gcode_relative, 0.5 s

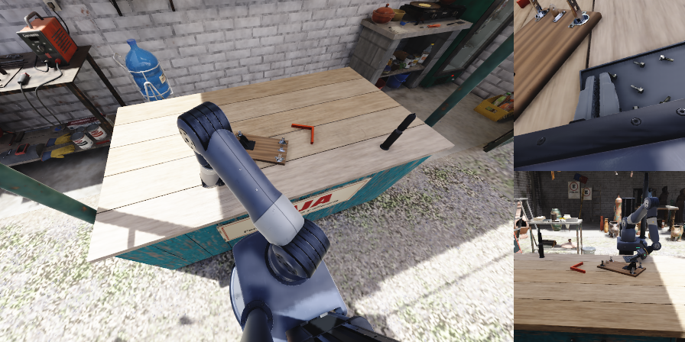R 456 3 777, 16 -88 -45, -98 -18 0, 5. Base. Camera 9 132 1469, 54 -18 -82, -31 -95 0

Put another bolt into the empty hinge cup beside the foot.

G91 G1 X13.4 Y3.2 Z27.1 A2.4 B-0.7 C-1.5 S0.1
